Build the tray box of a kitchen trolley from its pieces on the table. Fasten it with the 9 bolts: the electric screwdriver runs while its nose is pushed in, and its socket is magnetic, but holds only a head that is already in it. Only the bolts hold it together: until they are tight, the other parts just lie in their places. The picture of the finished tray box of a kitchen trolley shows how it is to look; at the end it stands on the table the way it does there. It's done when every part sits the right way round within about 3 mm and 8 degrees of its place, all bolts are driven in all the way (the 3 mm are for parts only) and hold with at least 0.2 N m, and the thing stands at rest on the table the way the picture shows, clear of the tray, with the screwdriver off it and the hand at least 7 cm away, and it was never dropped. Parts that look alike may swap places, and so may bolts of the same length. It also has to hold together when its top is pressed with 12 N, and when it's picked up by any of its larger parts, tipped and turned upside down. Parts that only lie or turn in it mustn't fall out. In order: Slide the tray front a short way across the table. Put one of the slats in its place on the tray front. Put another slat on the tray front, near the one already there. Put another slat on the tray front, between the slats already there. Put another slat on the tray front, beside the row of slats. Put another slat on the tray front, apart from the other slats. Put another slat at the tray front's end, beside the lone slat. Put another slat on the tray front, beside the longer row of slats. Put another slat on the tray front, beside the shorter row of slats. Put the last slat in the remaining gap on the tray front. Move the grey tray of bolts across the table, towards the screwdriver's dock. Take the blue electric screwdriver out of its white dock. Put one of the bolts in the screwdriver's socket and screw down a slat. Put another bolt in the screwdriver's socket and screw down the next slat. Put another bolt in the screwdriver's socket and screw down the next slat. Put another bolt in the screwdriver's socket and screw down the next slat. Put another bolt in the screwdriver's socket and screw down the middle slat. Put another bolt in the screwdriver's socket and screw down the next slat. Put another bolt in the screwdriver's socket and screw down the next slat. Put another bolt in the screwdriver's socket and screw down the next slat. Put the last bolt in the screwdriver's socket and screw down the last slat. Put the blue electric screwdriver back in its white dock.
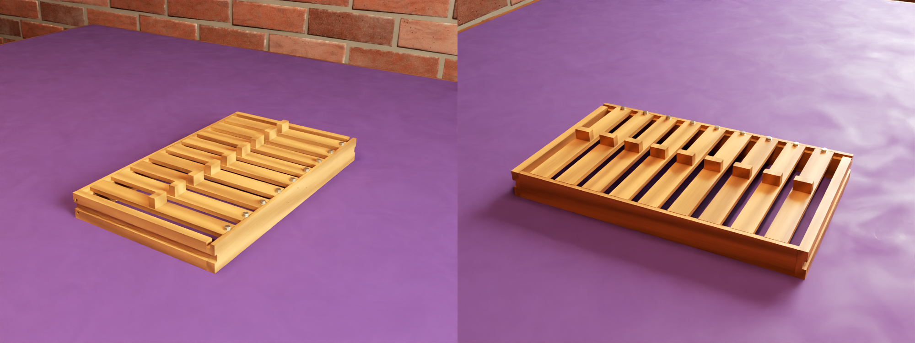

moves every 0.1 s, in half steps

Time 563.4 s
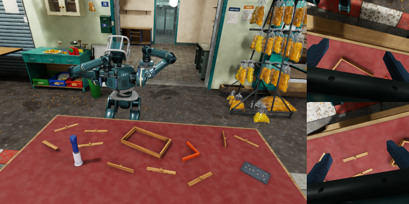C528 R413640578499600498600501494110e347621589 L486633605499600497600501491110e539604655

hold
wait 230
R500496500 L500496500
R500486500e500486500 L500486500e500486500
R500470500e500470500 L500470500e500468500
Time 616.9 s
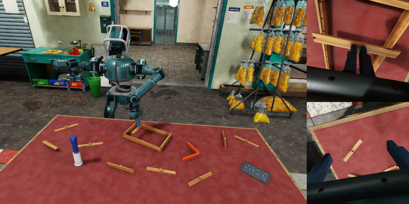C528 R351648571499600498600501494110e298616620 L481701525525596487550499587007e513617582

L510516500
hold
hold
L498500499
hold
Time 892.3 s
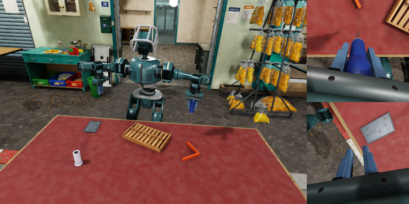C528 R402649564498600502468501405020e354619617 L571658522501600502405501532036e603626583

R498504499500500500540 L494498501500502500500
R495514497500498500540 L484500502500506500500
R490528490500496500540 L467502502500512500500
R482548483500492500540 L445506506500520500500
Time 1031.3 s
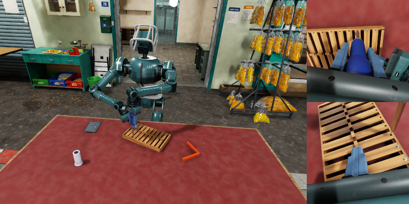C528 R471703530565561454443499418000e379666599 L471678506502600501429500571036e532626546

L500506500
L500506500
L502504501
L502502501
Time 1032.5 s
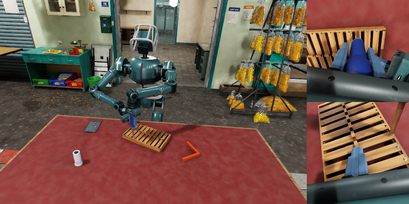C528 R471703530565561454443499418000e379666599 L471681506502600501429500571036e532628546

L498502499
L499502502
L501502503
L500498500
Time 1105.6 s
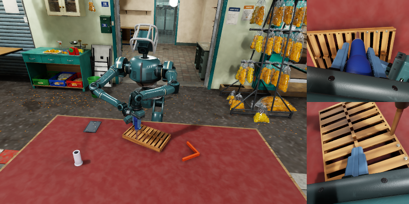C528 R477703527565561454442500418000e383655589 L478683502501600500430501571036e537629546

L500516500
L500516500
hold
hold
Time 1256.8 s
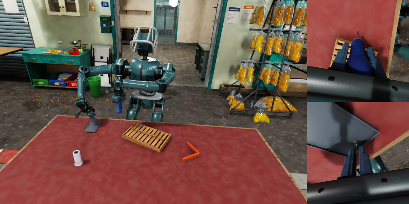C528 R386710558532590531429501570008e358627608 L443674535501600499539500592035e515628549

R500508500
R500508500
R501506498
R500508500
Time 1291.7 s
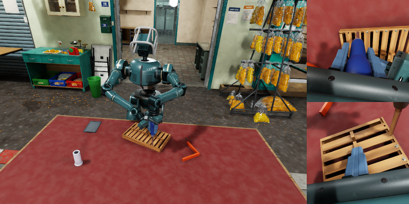C528 R505703512565561454443499418000e412650573 L506682488501600500429501571035e550633547

L502514501
hold
L500514500
L500514500
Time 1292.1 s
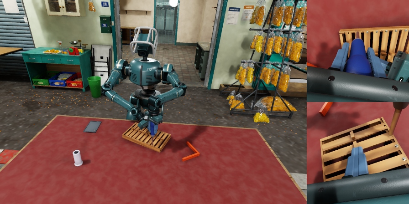C528 R505703512565561454443499418000e412650573 L506683488501600500429501571035e550633547

L500516500
hold
hold
hold
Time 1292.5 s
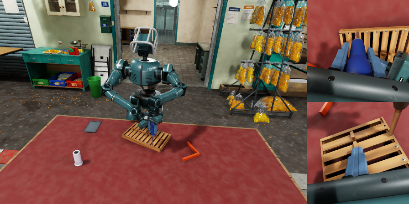C528 R505703512565561454443499418000e412650573 L506683488501600500429501571035e550633547

hold
hold
hold
hold
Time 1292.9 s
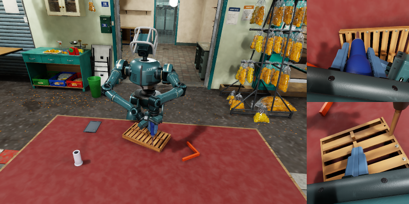C528 R505703512565561454443499418000e412650573 L506683488502600500429501571035e550633547

L502516501
hold
hold
hold
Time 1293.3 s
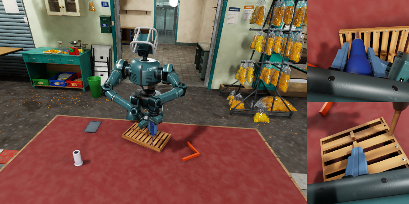C528 R505703512565561454443499418000e412650573 L506683488501600500429501571035e550633547

hold
hold
L500516500
hold
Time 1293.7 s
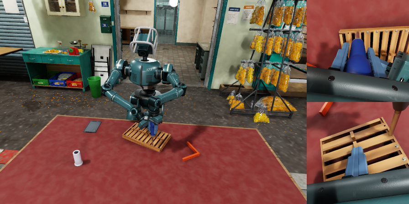C528 R505703512565561454443499418000e412650573 L506683488501600500429501571035e550633547

hold
hold
hold
hold
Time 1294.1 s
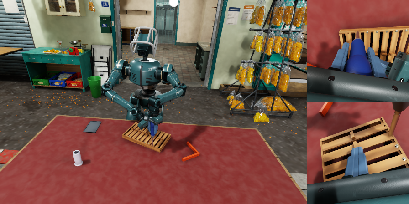C528 R505703512565561454443499418000e412650573 L506683488501600500429501571035e550633547

hold
L500516500
hold
hold
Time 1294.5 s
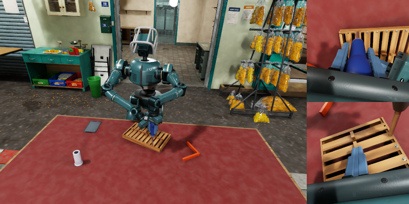C528 R505703512565561454443499418000e412650573 L506683488502600500429501571035e550633547

hold
hold
hold
hold
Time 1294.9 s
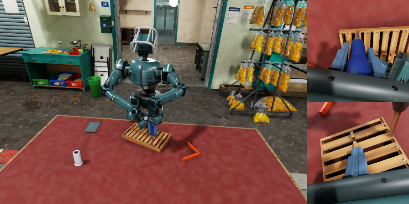C528 R505703512565561454443499418000e412650573 L506684488502600500429501571035e550633547

hold
hold
hold
L500516500
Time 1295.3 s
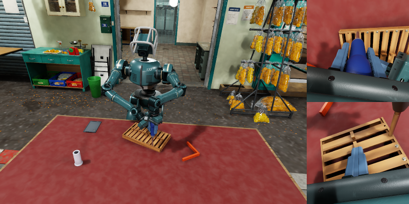C528 R505703512565561454443499418000e412650573 L506684488502600500429501571035e550633547

hold
hold
hold
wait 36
R501506498 L501512498
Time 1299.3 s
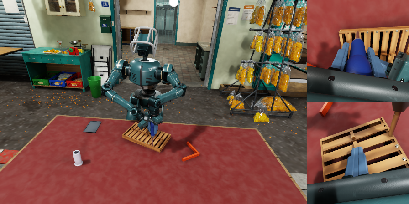C528 R505703512565561454443499418000e412650573 L506684488502600500429501571035e550633547

R501514498 L501508498
R500516500 L501502498
R500514500499500497500 L500498500
L500496500
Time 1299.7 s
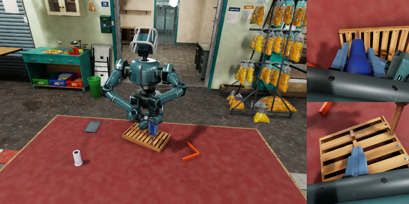C528 R505705512566559454443500418000e412652573 L506683488501600500429501571035e550633547

R497512501502500501500 L500496500
L500494500
L502488501
L502482501
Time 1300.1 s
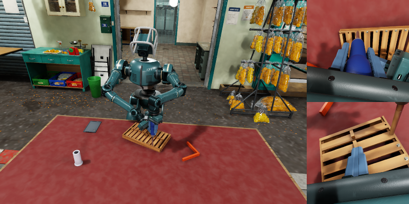C528 R505705512566559454443500418000e412652574 L506682488501600500429501571035e550633547

L502478501
R497506501 L498478499
R498500499 L498474499
R498492499 L498478499
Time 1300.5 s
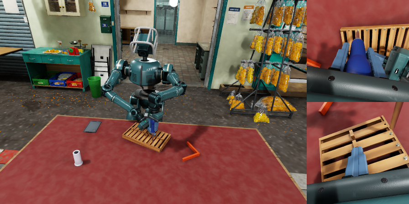C528 R505705512565560454443500418000e412652573 L506677488502600501429501571035e550630547

R499486502 L500488500
R491480503497496505500
R478478504490492510514
R454480507484486520509 L495494504500502500500
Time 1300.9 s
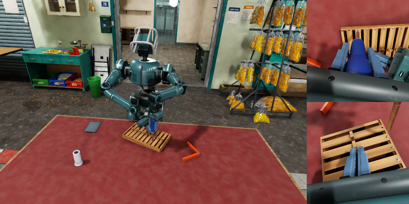C528 R502700513564562454446493416007e409648573 L506676488502600501429501571035e550630547

R431488513477478530500 L487488508500506500500
R412494515471472539500e444438508 L474482521500514500500
R403500518471468543500 L460480533500522500500
R399500516471466543500 L446484543500528500500
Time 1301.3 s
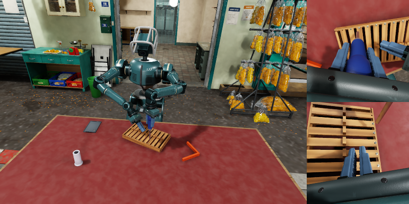C528 R482699516555569453471463412008e397637575 L500673493502600500439501579035e549628547

R397502517471464546500e454428517 L435490553500534500500
R399502516473462547500 L430494556500540500500e478508497
R399504516476462546500 L430498556502540501500
R399510516477462545500e457466531 L429502558502540501500
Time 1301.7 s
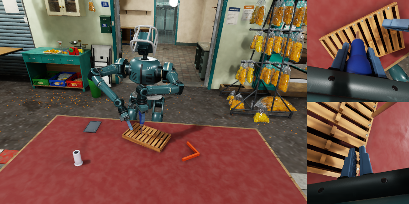C528 R460699519543576452512442419008e388622579 L485672504502600500464500593035e545630546

R401506515480460544500e445490538 L426496559500540500500e465498498
R400504519481458545500e440502542 L427496561500540500500
R403498518481456545500e444498544 L426492559500540500500
R404502520484456545500e446502543 L425498560500542500500
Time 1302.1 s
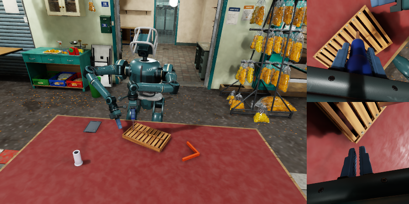C528 R439700522532582452554443438008e376621588 L469672516502600499493501600035e537629546

R404502517486456546500 L425500560502540501500
R399500516487454544500e458496544 L422498561502540501500
R400504519490452544500e453510551 L422502561500540500500
R398500518491452542500e455512552 L430500554500536500500
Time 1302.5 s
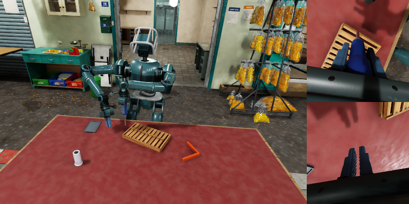C528 R418699525521586454586461467008e366621598 L452672529501600499523500597035e524629547

R401496517491452545500 L442500545499532502500
R403504518494454544500e468508544 L458506534499524502500
R404510517496454541500 L471506521500516500500
R414524516498460535500 L485502512502508501500
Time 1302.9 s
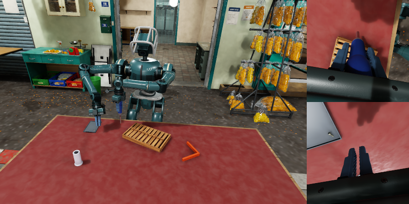C528 R398700529510589455599490501008e359622608 L443673535501600499539501592035e516629549

R433532510498468528500 L495500504
R457538507499478519500 L500498500500500500500
R475536505500488510500
R489530502
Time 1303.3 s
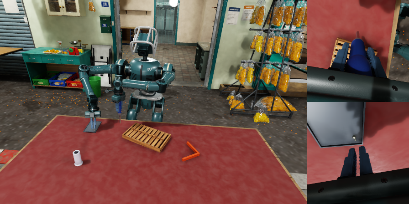C528 R390707530505590456599501515008e357625610 L443673535501600499539500592035e515629549

R497518501
R500510500
hold
hold
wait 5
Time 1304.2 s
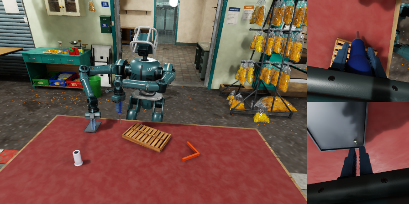C528 R389709530505590456599501515008e358626609 L443673535501600499539500592035e515629549

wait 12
R500504500
R500510500e498514503
R499512502
R498510503e497516505
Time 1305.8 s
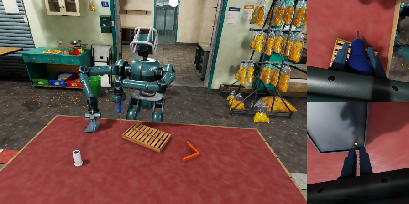C528 R389711530505590456599501515008e357628609 L443673535501600499539500592035e515629549

R500506500
R500508500
R501506498
R500504500
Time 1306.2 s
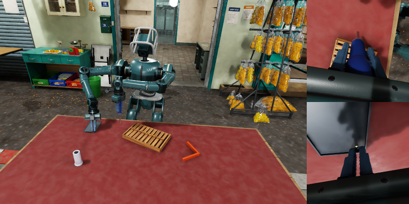C528 R389712530505590456599501515008e357630609 L443673535501600499539500592035e515629549

R500504500
R500504500
R500504500
R500504500
R500500500
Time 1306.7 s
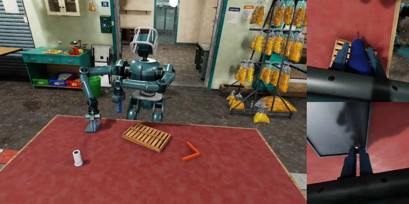C528 R389713530505590456599501515008e357630609 L443673535501600499539500592035e515629549

hold
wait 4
R500500500500500500492
hold
hold
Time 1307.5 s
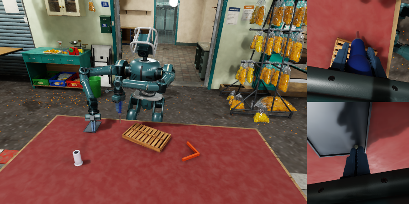C528 R389713530505590456599501515002e357630609 L443673535501600499539500592035e515629549

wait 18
R500498500
R500492500
R500480500
R504464501501504496500
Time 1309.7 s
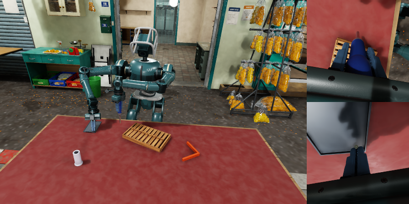C528 R389711530505590456599501514002e357629610 L443673535501600499539500592035e515629549

R512450501501512488500
R519446501502522479500
R528452505505530472500
R536464508506538463500
